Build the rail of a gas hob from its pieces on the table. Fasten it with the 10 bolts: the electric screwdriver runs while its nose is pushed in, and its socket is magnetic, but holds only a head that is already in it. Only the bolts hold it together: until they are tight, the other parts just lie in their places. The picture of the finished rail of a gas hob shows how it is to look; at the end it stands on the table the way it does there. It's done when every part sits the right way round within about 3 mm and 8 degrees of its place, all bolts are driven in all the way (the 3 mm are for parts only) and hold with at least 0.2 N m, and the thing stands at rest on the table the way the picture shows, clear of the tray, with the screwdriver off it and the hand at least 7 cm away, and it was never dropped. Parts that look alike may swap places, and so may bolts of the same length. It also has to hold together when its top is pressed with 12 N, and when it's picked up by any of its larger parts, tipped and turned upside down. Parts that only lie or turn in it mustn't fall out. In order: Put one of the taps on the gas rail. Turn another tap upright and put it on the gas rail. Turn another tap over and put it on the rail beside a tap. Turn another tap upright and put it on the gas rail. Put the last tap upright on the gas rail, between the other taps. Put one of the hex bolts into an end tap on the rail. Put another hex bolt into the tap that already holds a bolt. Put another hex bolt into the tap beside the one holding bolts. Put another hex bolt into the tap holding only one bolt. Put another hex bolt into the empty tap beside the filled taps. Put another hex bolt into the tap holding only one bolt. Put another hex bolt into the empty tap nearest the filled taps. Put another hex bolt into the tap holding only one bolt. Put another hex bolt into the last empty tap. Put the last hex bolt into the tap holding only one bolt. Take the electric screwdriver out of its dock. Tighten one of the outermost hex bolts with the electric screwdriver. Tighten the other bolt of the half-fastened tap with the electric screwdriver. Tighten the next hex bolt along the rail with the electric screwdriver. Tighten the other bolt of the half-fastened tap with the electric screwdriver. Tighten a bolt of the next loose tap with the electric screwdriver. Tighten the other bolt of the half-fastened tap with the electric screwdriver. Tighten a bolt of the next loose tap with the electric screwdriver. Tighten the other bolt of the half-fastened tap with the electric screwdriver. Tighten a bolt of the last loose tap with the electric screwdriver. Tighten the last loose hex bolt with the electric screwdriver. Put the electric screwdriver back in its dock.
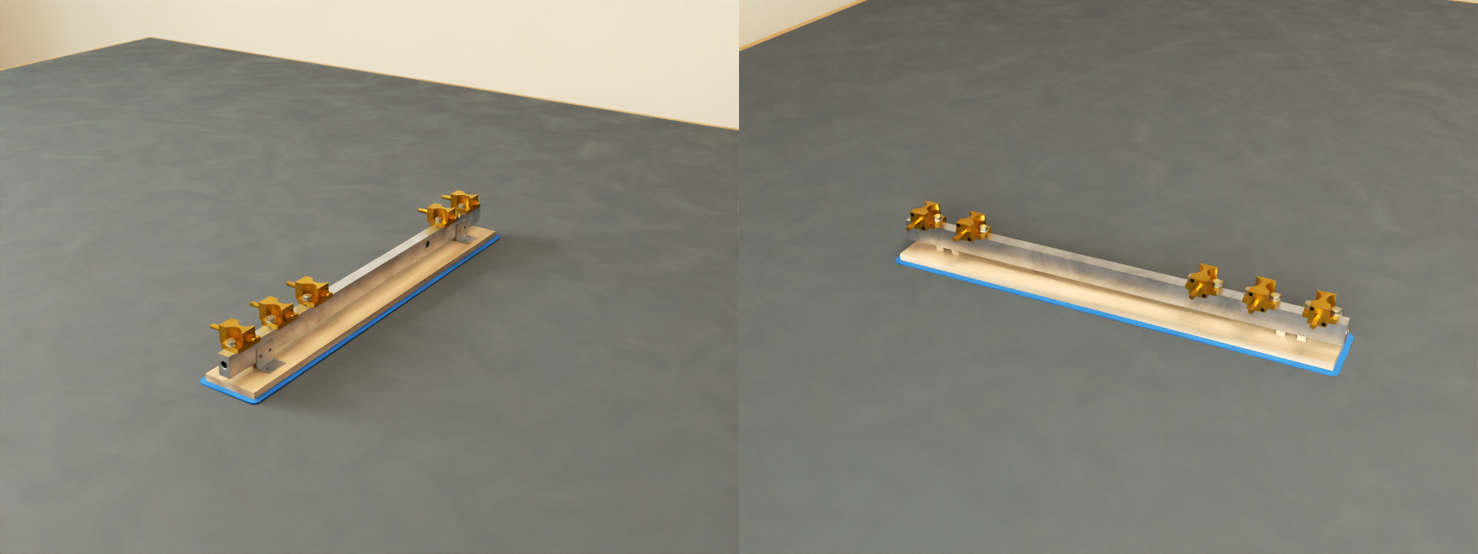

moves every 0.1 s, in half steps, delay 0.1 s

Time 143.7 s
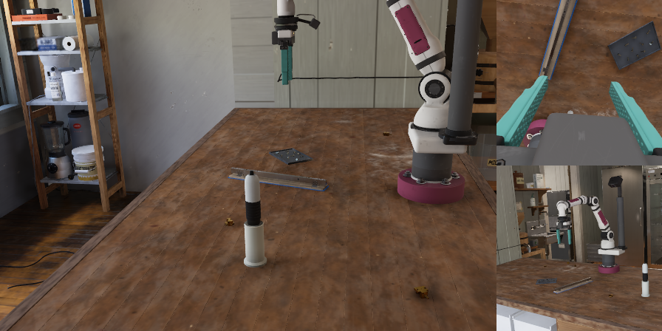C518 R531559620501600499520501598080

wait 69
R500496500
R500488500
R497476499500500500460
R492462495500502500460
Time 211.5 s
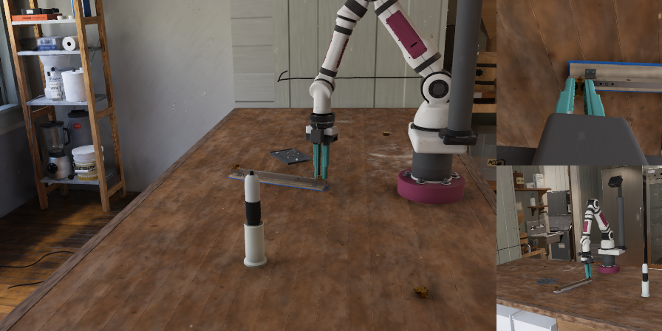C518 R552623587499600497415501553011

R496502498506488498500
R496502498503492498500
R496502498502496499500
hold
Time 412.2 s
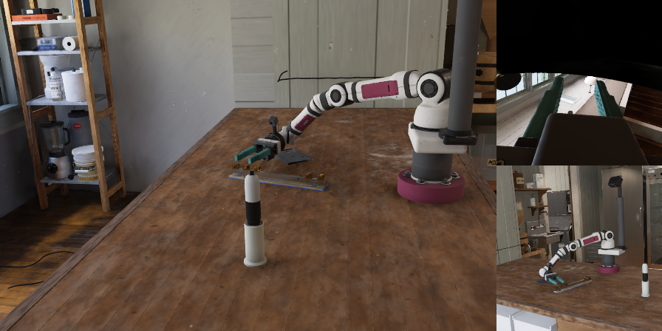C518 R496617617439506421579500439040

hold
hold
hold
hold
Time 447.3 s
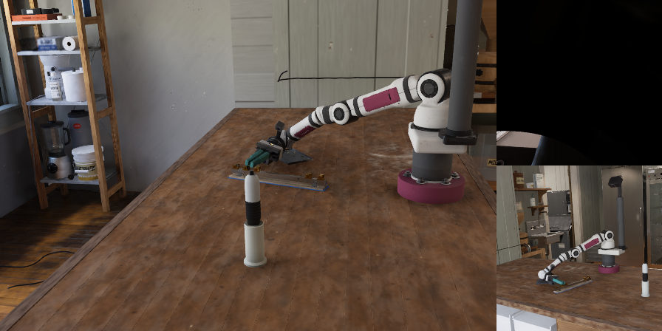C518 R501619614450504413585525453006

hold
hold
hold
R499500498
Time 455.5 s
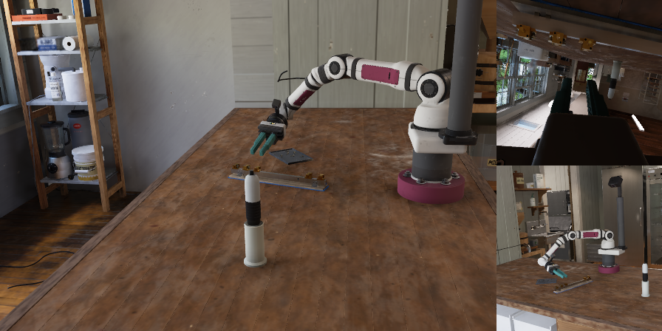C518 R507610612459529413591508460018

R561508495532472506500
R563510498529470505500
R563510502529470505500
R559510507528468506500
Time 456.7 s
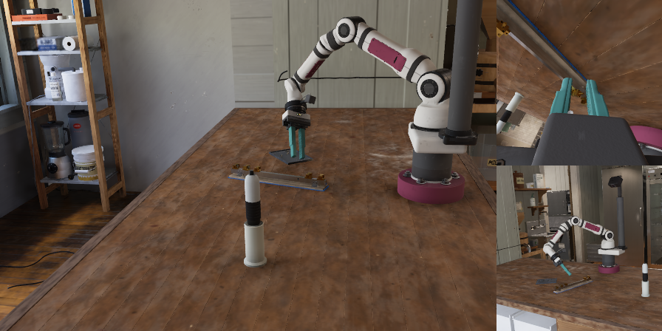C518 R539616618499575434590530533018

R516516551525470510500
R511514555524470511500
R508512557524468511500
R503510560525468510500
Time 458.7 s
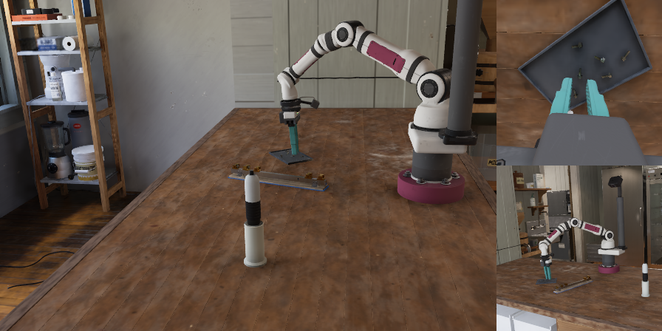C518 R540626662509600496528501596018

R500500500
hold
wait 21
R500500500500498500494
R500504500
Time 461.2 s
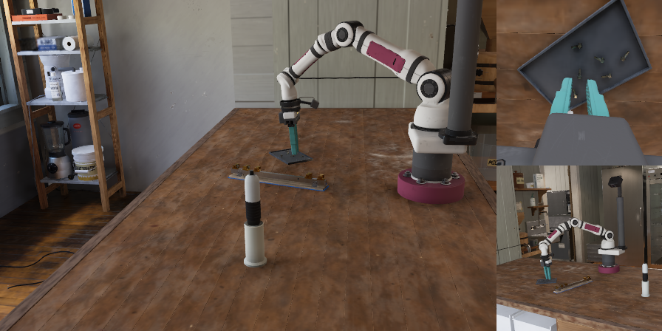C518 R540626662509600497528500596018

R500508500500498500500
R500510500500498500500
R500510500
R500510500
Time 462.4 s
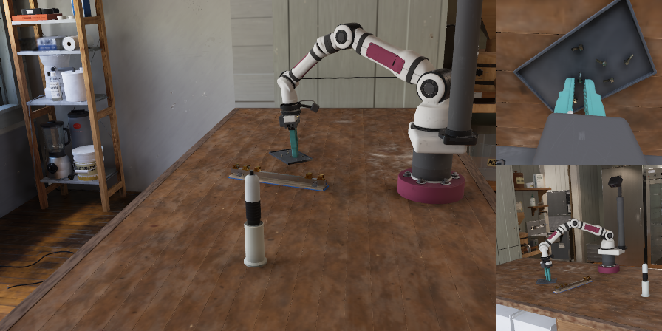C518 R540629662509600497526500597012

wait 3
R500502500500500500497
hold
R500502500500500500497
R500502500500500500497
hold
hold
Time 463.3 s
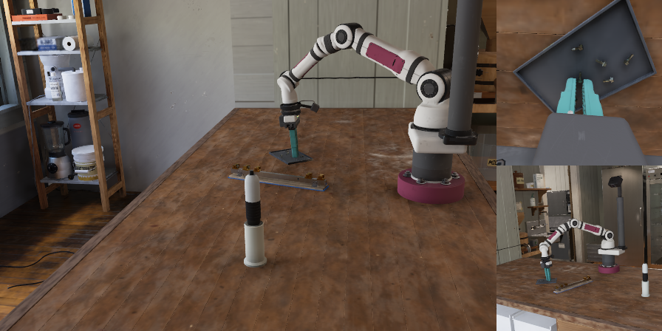C518 R540629662509600497526500597009

hold
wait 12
R500492500
R502478499
R503462493497502499500
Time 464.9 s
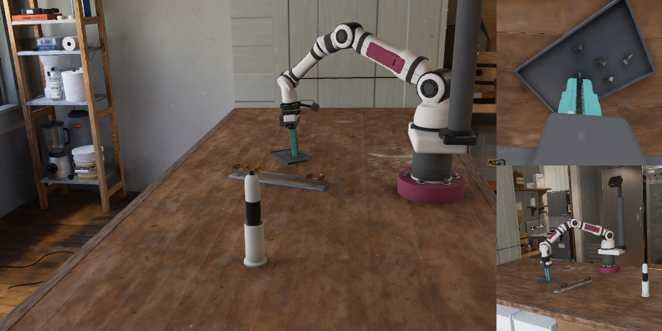C518 R540628662509600497526500597006

R506456484493506497500
R514468465488516496500
R521488447481524493500
R525502435476528492500
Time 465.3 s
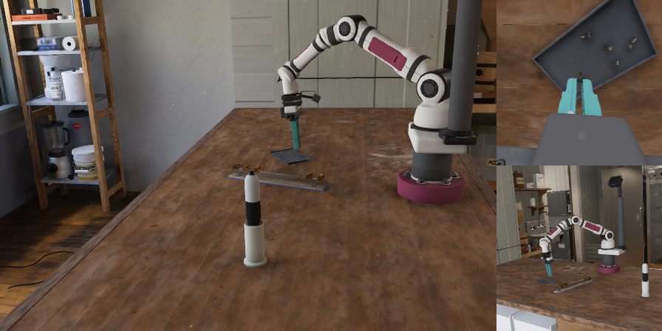C518 R542621657510599491533505594006

R523504428475530490500
R524502426475530487500
R524498423475530487500
R519498426475530487500
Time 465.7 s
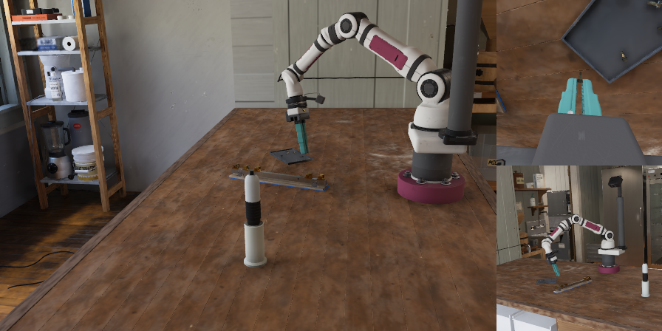C518 R547621643514595472553517583006

R513500430475532487500
R504502438475532487500
R498500444477532486500
R492498450478532488500
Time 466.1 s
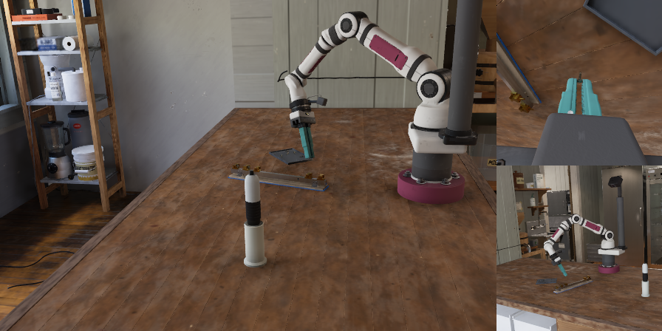C518 R549621629513588454571524566006

R487498454478534488500
R480498461479534490500
R475496464479532490500
R470494467479532490500
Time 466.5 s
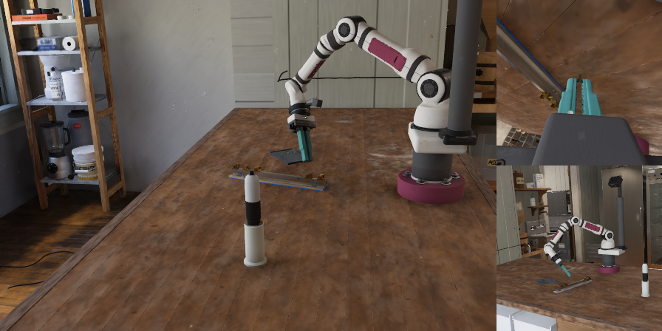C518 R545621620508579440586525544006

R466494469480534487500
R462494474478534488500
R460494478479532490500
R456494483479532490500
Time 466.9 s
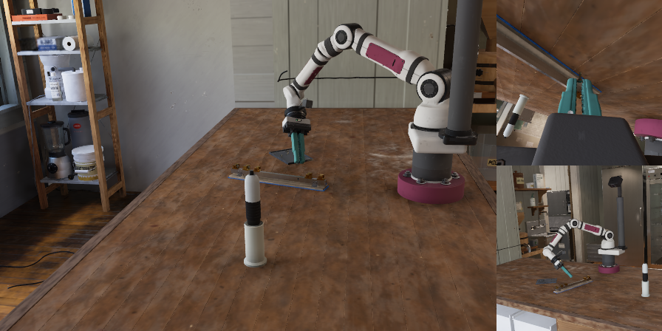C518 R538619614499569428596521519006

R453494485479532490500
R451492486476530489500
R452490488475530490500
R451490491475530490500
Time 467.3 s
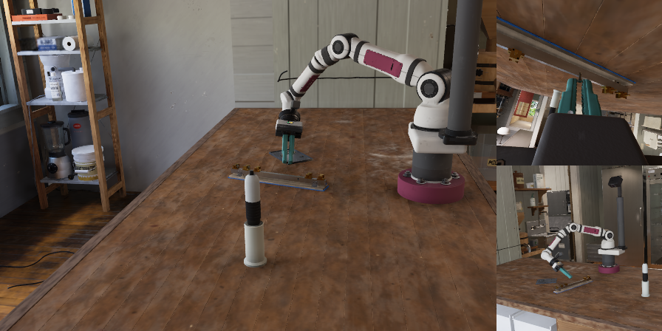C518 R528618611488557419599514495006

R452488495475530490500
R453488497475528490500
R453486497473528491500
R454484498470528490500
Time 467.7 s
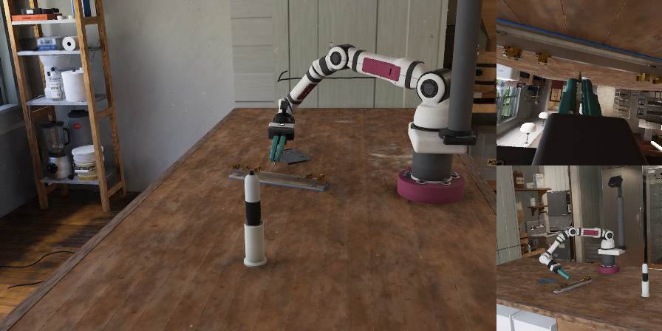C518 R519615610476543413597503474006

R456480502470526490500
R458480505469524489500
R459482507467522490500
R464484506469520492500
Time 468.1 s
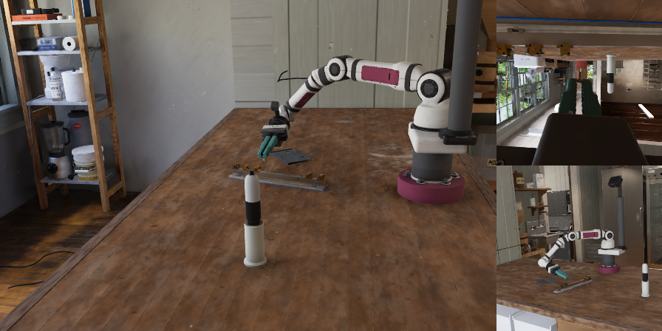C518 R510611611463527411590488459006

R469488508471516492500
R478498507478512495500
R487512506486508497500
R493518504493506500500
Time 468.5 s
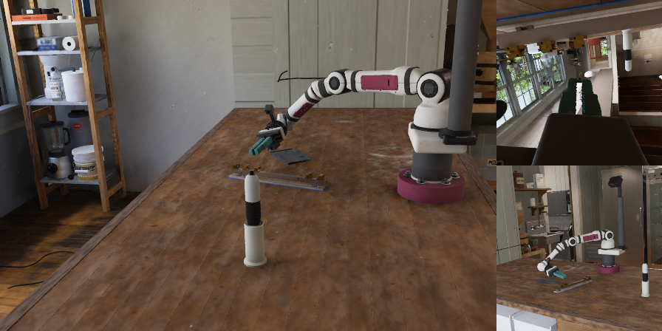C518 R504610612456512411585475454006

R498520501
R498518501
R498512501
R498506501
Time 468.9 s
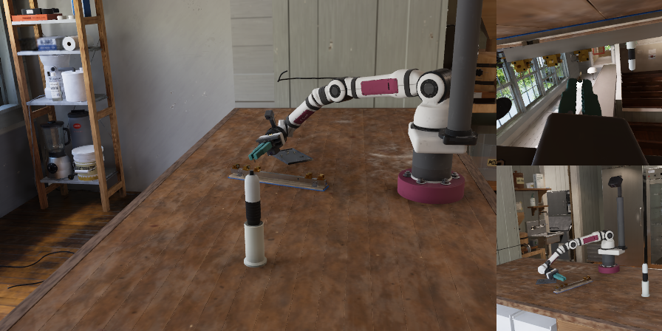C518 R504614613454510412585474453006

hold
hold
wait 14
R499502498
R499504498
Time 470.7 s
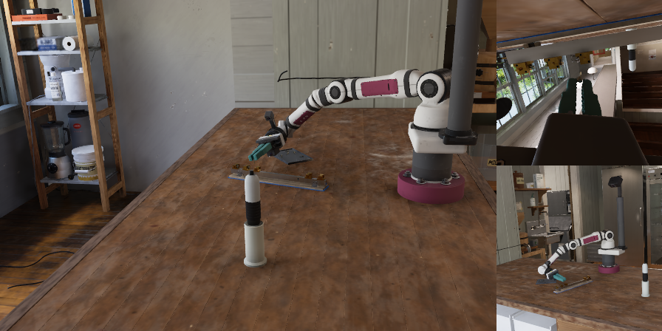C518 R504614613454511412585475453006

R500508500
R503508501
R502510499
R500512500
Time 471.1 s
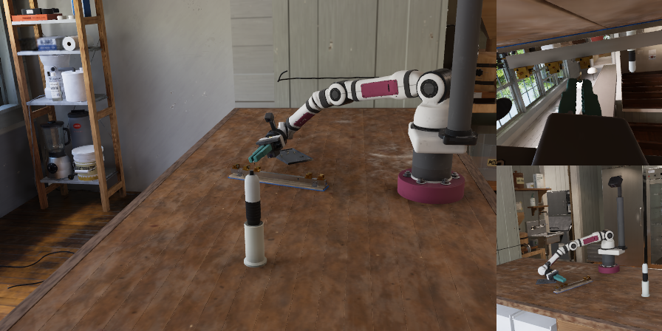C518 R504616612454511412585475453006

R498512501
R498510501
R498508501
R498508501
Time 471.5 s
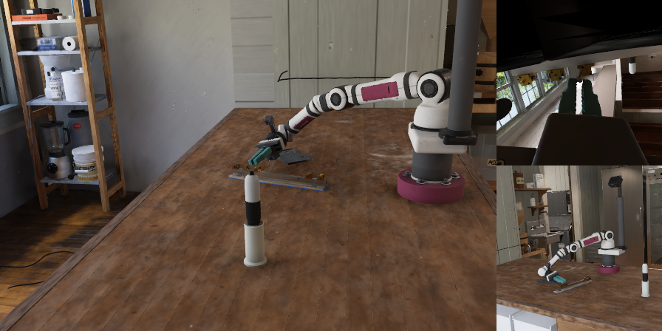C518 R504618612454511412585475453006

hold
hold
hold
hold
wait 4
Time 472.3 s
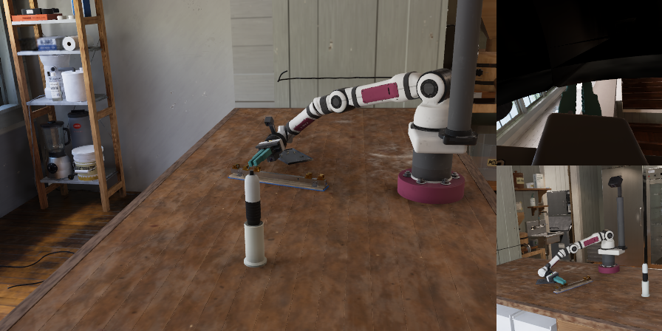C518 R503619613454511412585475453006

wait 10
R501500497503500501500
R501502497
R499504498
R500504500
hold
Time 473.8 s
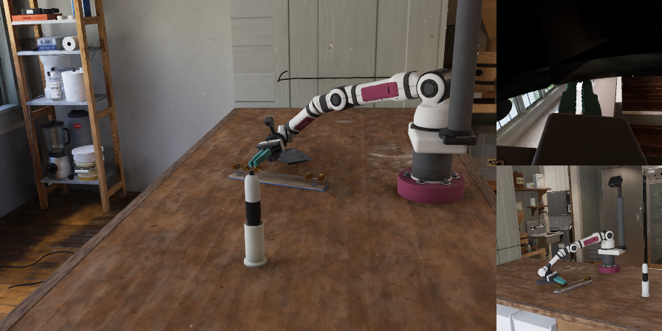C518 R503619612454511412585475453006

hold
hold
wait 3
R500502500
hold
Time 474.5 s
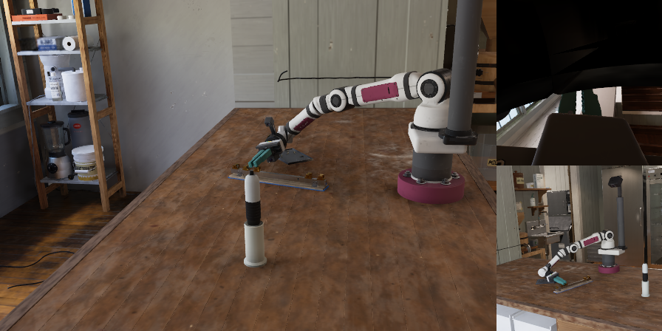C518 R503619612454512412585475453006

hold
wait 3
R500500500500500500506
hold
hold
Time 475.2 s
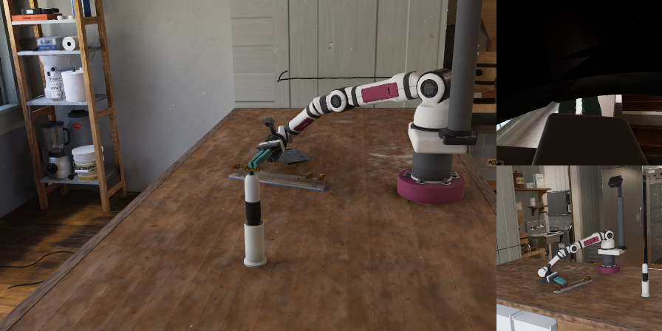C518 R503620612454512412585475453011

hold
R500498500501500502500
R500496500502500503500
R501492502504500510500
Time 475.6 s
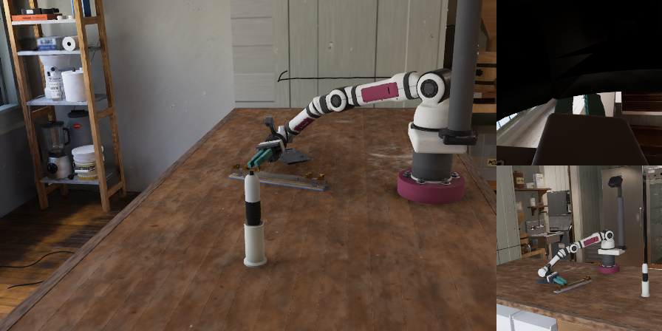C518 R504619612454512412585476453012

R501492502508498516500
R500492500511498521528
R497492499512498523500
R499494498510500520500
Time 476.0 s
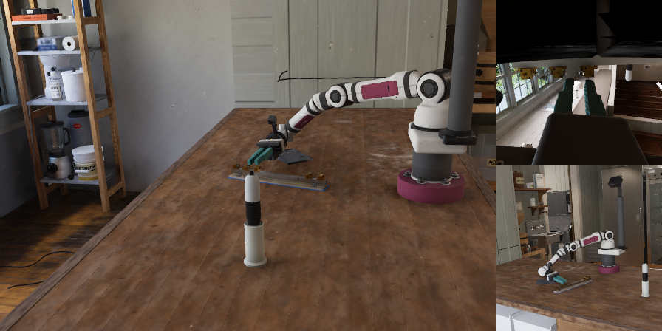C518 R503618612453511412587489452021

R500494500506500513500
R500496500503500508500
hold
hold
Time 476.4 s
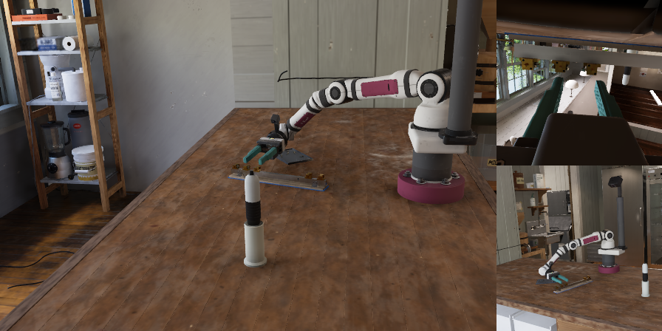C518 R503617612452511413588499452040

hold
hold
hold
hold
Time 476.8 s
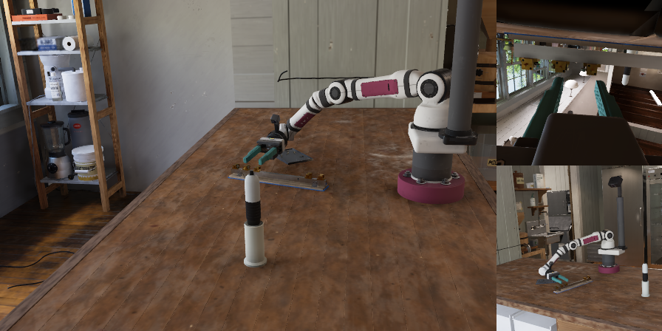C518 R503617612453511413588499452040

hold
hold
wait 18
R500496500
R501484502
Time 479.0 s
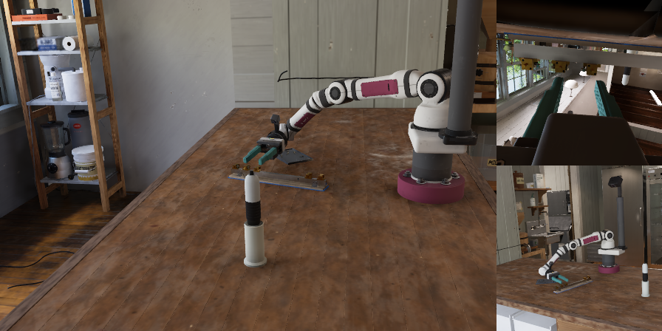C518 R503617612453511413588499452040

R502472503503498501478
R502464503506498501500
R504468507514494503500
R511482514523490507500
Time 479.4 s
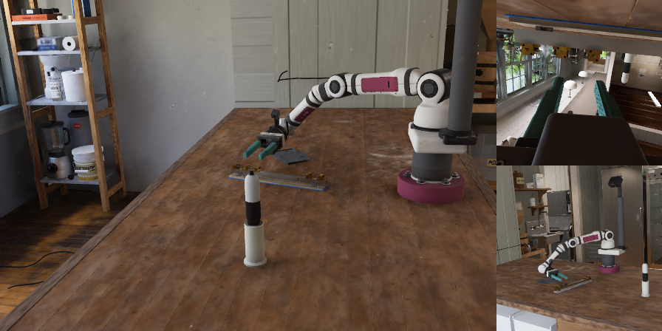C518 R504612613453512413588500453033

R518496521531488511500
R522506527534486512500
R522512531535486511500
R523512535537486510500
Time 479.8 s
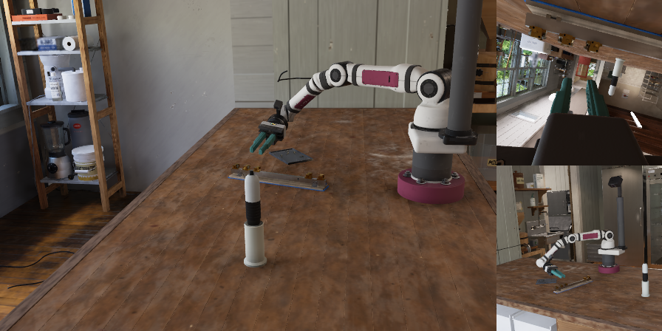C518 R507610617458527413591515461018

R524512537537484510500
R522514538537482510500
R523518540534482509500
R522516543534484509500
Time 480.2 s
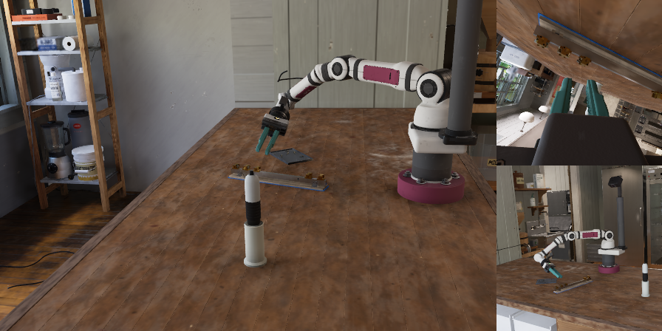C518 R512613624465546418593530477018

R525516546536484508500
R525514550535482506500
R524514553535480506500
R525516555537480505500
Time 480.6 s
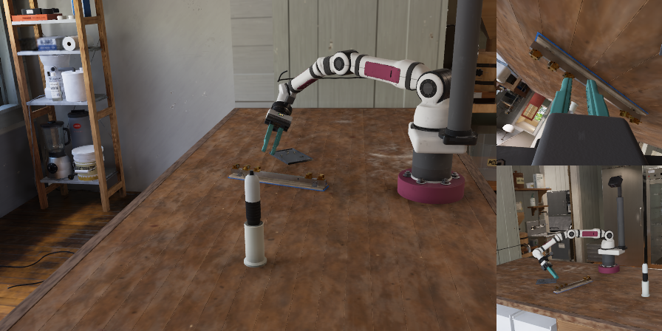C518 R517616634471563428592539497018

R528514558535480504500
R528514563535478504500
R527514566534478502500
R527512566534478502500
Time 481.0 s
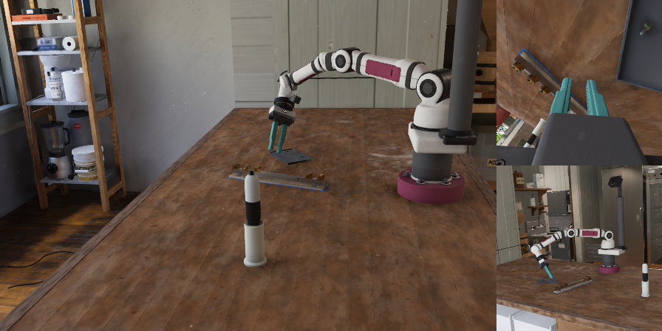C518 R522619646478578442589540520018

R530510566533478500500
R534508568533478500500
R534506568532478498500
R530506566531478497500
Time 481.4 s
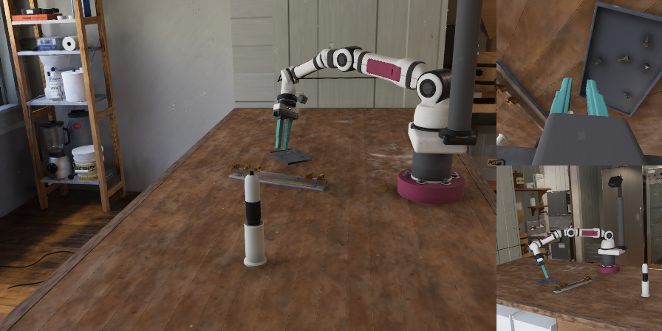C518 R529621659485590459584534543018

R524506560528480496500
R519508549522484498500
R514510536515490498500
R510512527511494498500
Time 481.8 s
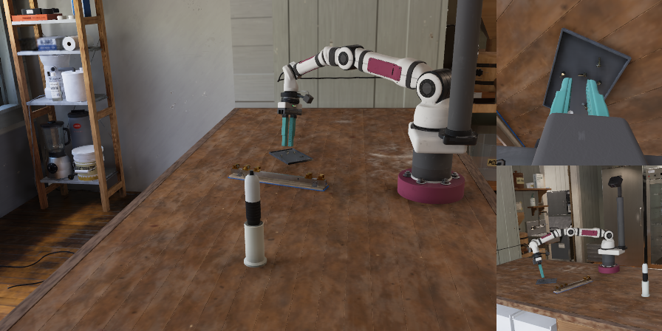C518 R534622671491596475577523560018

R506514517508496497500
R504512510504498500500
R499508503
hold
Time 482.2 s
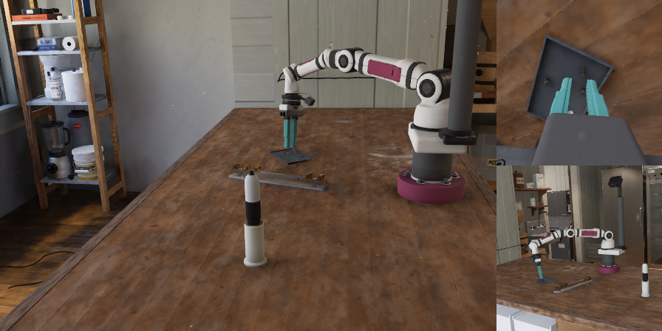C518 R536625675493598480575518564018

hold
hold
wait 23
R501500502502498499492
R501500502507492493500
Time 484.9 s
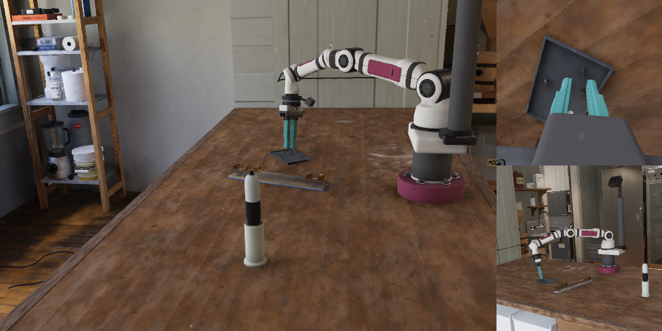C518 R536625675493598480575518564018

R500500500515488486500
R500500500517486482500
R500500500515488483500
R501502502510492489500
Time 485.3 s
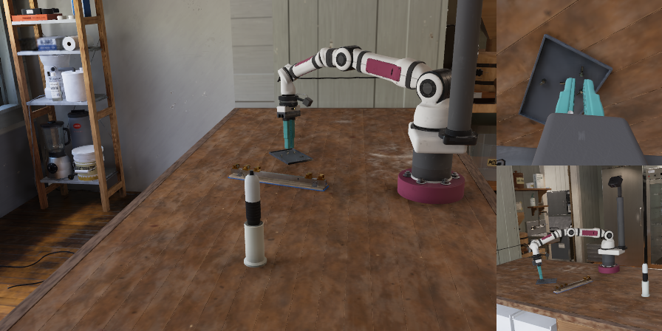C518 R536625675502599488571507570010

R500504500
R500508500
R500512500
R500512500
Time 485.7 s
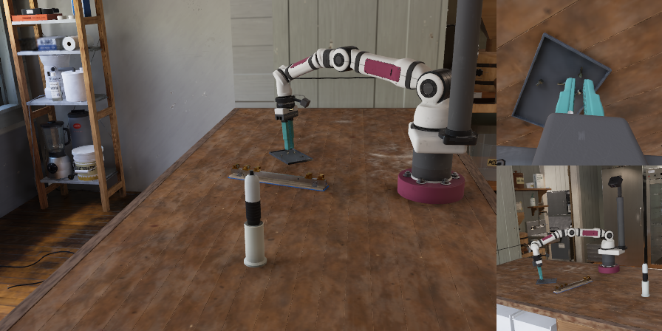C518 R536626675507599493569500573010

R501510502
R501508502
R500506500
R498504501
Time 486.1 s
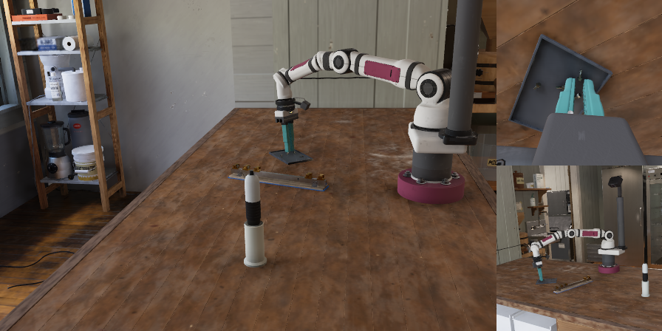C518 R536629675507599492569501573010

R498504501
R500504500
hold
hold
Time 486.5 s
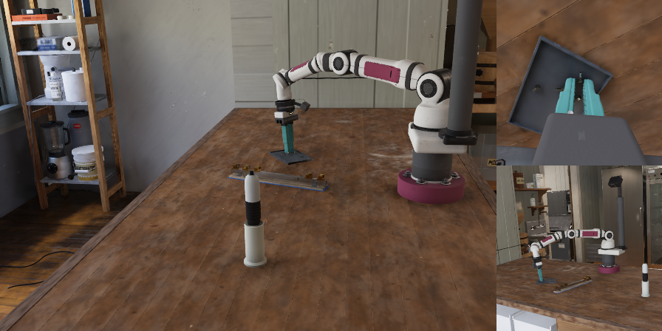C518 R536629676507599493569501573011

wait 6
R500504500500500500497
hold
hold
R500504500500500500497
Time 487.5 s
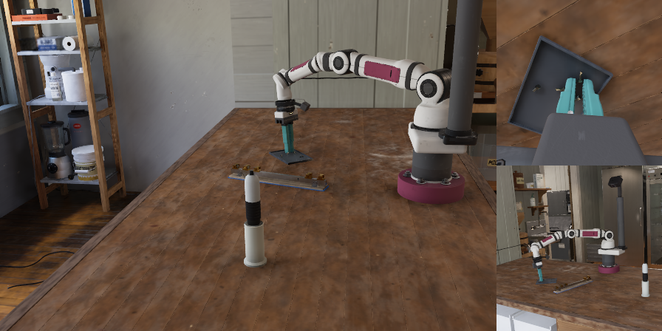C518 R536629676507599493569500572009

hold
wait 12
R500496500
R500484500
R501468497498502501500
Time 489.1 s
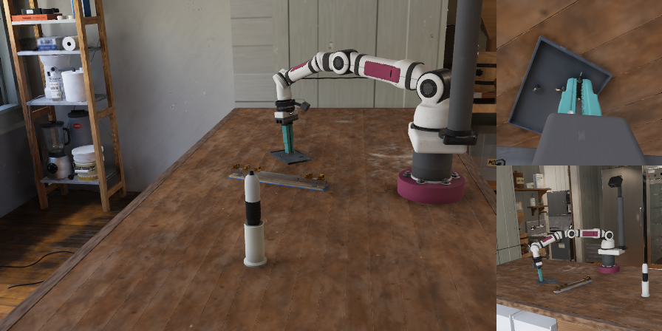C518 R536629676507599493569500572006

R498456489494504502500
R492466469485508502500
R486484445476514503500
R483500428470518505500
